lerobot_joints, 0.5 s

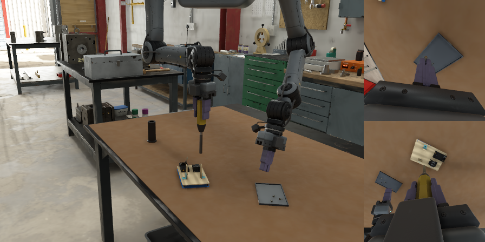R joints 1 4 -57 100 24 -98 62, 281 41 256, 0 0 -100, -46 -89 0, 32. L joints -28 16 -4 90 -18 -36 69, 288 280 90, 37 -12 -92, -60 73 -33, 2. Torso joints 705. Base. Camera 1417 395 594, -89 -34 -29, -36 93 1
{"right_j1.pos": 1.1, "right_j2.pos": 3.7, "right_j3.pos": -57.0, "right_j4.pos": 100.0, "right_j5.pos": 23.5, "right_j6.pos": -97.9, "right_j7.pos": 61.8, "right_grip.pos": 34, "left_j1.pos": -27.5, "left_j2.pos": 16.5, "left_j3.pos": -3.8, "left_j4.pos": 90.0, "left_j5.pos": -17.7, "left_j6.pos": -36.3, "left_j7.pos": 69.0, "left_grip.pos": 2, "t1.pos": 705.2, "forward.pos": 0.0, "left.pos": 0.0, "turn_left.pos": 0.0}

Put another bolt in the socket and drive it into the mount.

{"right_j1.pos": 1.5, "right_j2.pos": 3.2, "right_j3.pos": -61.7, "right_j4.pos": 99.8, "right_j5.pos": 21.3, "right_j6.pos": -98.2, "right_j7.pos": 60.7, "right_grip.pos": 0, "left_j1.pos": -31.2, "left_j2.pos": 25.8, "left_j3.pos": -15.1, "left_j4.pos": 92.2, "left_j5.pos": -8.5, "left_j6.pos": -18.6, "left_j7.pos": 41.4, "left_grip.pos": 0, "t1.pos": 705.4, "forward.pos": -0.1, "left.pos": 0.1, "turn_left.pos": 0.0}
